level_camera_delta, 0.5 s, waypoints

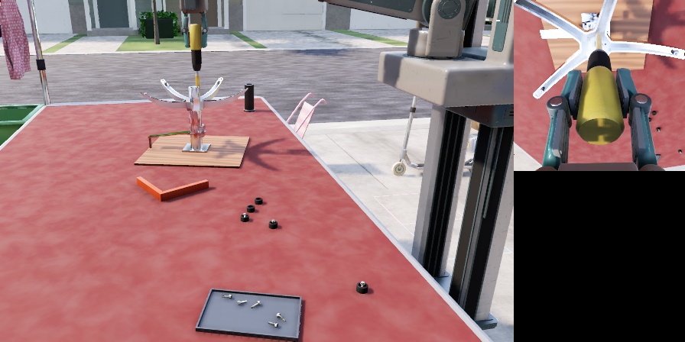R -176 133 1372, 1 100 0, 99 0 -10, 34. Base. Camera 456, 0 36 93, 100 0 0

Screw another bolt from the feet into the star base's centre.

R500504500500500500486
